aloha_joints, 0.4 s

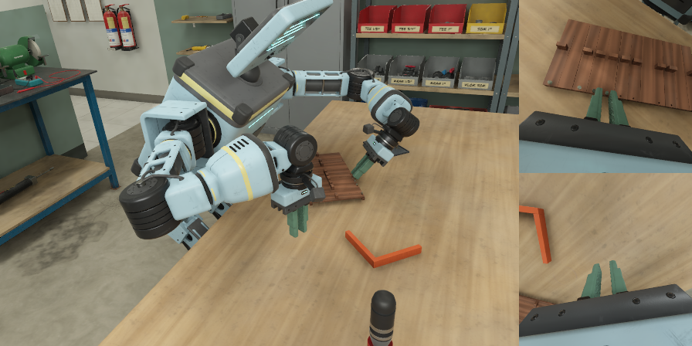R joints 127 70 -80 123 -83 100 78, 429 -330 107, 0 0 -100, -42 -91 0, 17. L joints 120 35 -93 91 127 -87 -98, 452 107 30, -56 -35 -75, -49 87 -3, 13. Torso joints 274. Base. Camera 734 -1055 674, -42 78 -47, 90 44 -7
[2.094, 0.607, -1.628, 1.586, 2.214, -1.511, -1.717, 0.12, 2.215, 1.225, -1.390, 2.149, -1.447, 1.739, 1.368, 0.15, 0.274, 0.000, 0.000, 0.000]

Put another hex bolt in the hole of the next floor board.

[2.238, 0.798, -1.662, 1.856, 2.035, -1.450, -1.509, 0.12, 2.198, 1.226, -1.401, 2.151, -1.462, 1.723, 1.366, 0.15, 0.282, 0.000, 0.000, 0.000]
